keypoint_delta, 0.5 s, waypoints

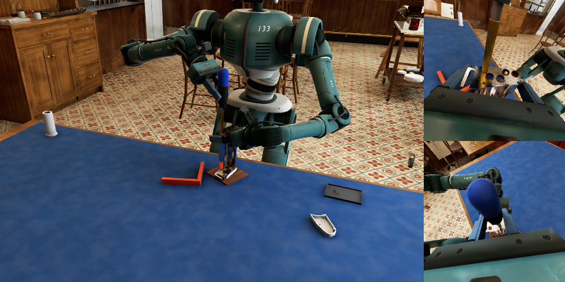R 36 366 1075, 58 64 -51, -65 -1 -76, 34. L 50 513 1088, -61 32 73, 77 0 64, 97. Base. Camera 670, 1 44 90, 100 -1 0

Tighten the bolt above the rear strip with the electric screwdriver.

R500500500478500473521501525 L501504501467500474529500522 B500500500
